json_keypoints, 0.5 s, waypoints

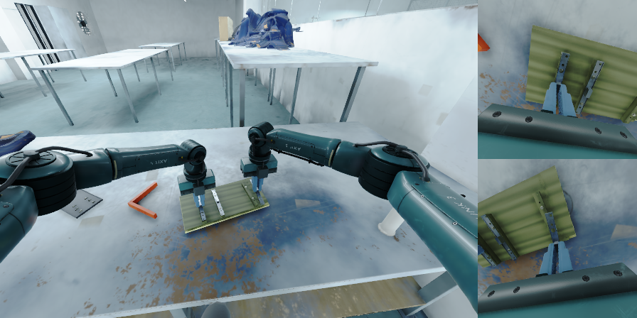R 573 -120 850, -1 1 -100, 14 -99 -1, 7. L 560 83 811, 0 2 -100, 27 -96 -2, 7. Base. Camera 117 -9 1298, 82 -8 -57, -10 -99 0
{"right": {"points": [574.4, -120.8, 970.4, 571.5, -107.0, 850.5, 575.3, -133.3, 850.3]}, "left": {"points": [560.2, 79.7, 930.5, 563.3, 69.9, 810.2, 556.1, 95.5, 810.9]}, "base": [0.0, 0.0, 0.000]}

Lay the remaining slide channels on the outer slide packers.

{"right": {"points": [611.4, -101.8, 939.1, 608.8, -91.5, 819.2, 614.2, -110.8, 819.1]}, "left": {"points": [560.1, 80.0, 930.8, 562.2, 73.3, 810.6, 556.9, 92.5, 811.1]}, "base": [0.0, -0.2, 0.000]}
